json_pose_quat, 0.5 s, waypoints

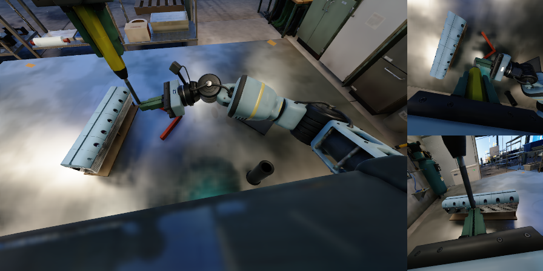R 533 120 896, 1 98 -18, 100 -1 0, 1. L 537 133 1063, -1 -1 -100, 0 -100 1, 30. Base. Camera 207 -11 1210, 51 -9 -85, -17 -99 0
{"right": {"position": [0.533, 0.120, 0.896], "rotation": [0.451, -0.544, -0.540, -0.457], "gripper": 0.001}, "left": {"position": [0.537, 0.133, 1.063], "rotation": [0.006, 1.000, -0.002, -0.003], "gripper": 0.030}, "base": [0.000, 0.000, 0.000]}

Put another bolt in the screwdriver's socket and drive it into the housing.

{"right": {"position": [0.532, 0.121, 0.898], "rotation": [0.453, -0.541, -0.539, -0.460], "gripper": 0.000}, "left": {"position": [0.537, 0.133, 1.058], "rotation": [0.004, 1.000, 0.002, -0.002], "gripper": 0.000}}
